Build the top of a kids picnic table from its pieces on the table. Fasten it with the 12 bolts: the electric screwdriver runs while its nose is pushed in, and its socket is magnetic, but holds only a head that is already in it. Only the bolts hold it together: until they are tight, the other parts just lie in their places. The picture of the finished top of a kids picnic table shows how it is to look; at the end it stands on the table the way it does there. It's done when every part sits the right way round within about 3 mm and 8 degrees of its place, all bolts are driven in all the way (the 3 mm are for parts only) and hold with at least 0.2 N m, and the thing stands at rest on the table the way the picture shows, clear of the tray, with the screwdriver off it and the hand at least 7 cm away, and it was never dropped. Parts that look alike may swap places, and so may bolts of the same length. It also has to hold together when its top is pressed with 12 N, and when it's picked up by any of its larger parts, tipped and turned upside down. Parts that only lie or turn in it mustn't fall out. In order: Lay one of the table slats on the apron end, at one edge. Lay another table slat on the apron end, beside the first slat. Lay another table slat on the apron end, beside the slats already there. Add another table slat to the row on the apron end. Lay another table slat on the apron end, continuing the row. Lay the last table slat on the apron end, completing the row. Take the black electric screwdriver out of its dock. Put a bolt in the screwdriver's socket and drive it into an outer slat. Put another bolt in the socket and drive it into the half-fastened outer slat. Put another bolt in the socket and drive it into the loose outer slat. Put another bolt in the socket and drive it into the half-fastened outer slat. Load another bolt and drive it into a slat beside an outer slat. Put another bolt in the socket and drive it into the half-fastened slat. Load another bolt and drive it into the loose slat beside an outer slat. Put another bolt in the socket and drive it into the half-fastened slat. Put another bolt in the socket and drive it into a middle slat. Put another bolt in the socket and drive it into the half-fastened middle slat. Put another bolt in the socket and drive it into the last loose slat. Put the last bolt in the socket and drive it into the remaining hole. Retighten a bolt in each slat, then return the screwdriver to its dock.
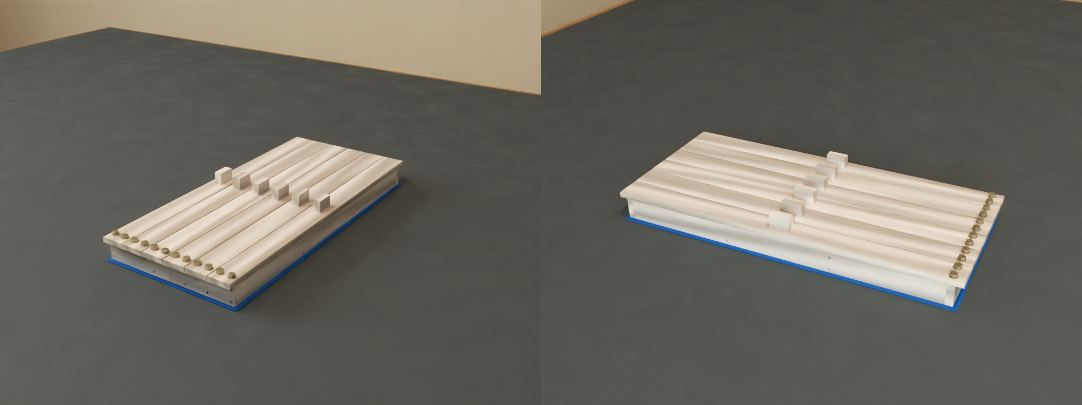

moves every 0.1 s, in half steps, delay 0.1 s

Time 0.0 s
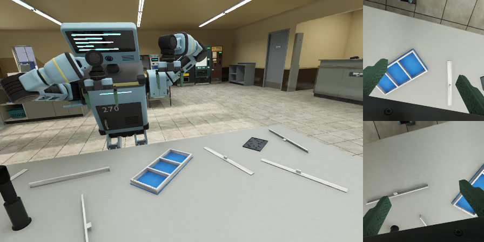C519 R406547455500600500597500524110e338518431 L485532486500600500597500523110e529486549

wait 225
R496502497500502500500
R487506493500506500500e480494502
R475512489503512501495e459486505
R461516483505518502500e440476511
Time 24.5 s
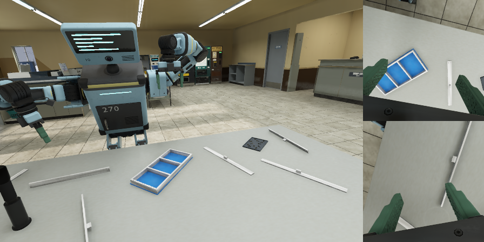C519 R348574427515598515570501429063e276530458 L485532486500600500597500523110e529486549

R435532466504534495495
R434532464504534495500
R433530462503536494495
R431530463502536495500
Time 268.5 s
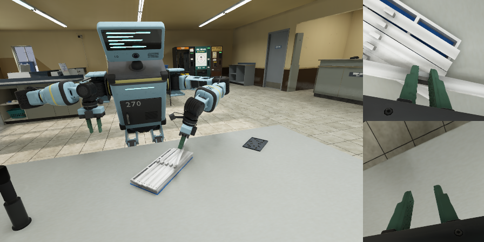C519 R386581464500600501600500506034e310535471 L493599446464593508522501598017e555535505

L440492479509516532500
L441492481511516533500
L441490481513516532500
L443490480512516530500
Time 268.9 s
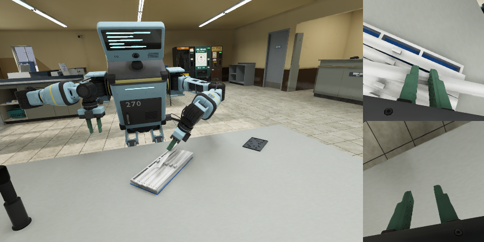C519 R386581464500600501600500506034e310535471 L480597442444580520534500594017e547543498

L443490480512516530500
L445496480514516529500
L451508482513514527500
L460520486511510519500
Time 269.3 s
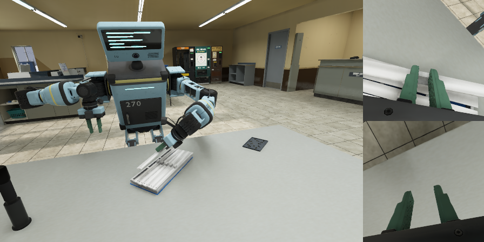C519 R386581464500600501600500506034e310535471 L467596437431563535545500589017e533550489

L478526494506506510500
L492522498
L500512500
hold
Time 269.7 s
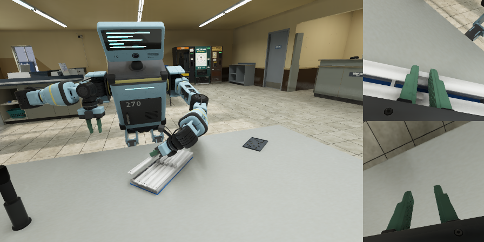C519 R386581464500600501600500506034e310535471 L462600435427554542550500586017e521555485

hold
hold
hold
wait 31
L500508500501500502500
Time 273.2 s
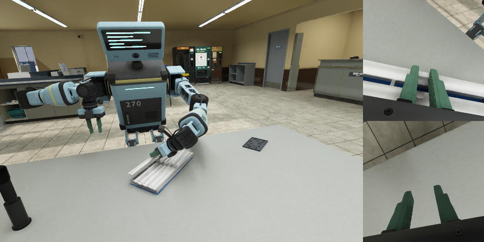C519 R386581464500600501600500506034e310535471 L462601435427554542550500587017e522555485

L500520500
L500526500503500501500
L500524500
L499518498
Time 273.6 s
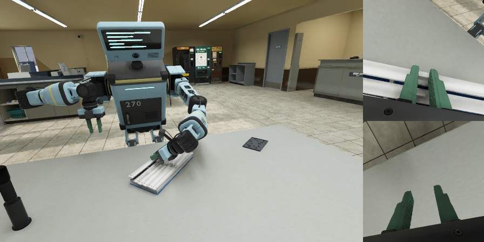C519 R386581464500600501600500506034e310535471 L462605435427553543550499587017e519557485

L500512500
L502508499
hold
L502502499
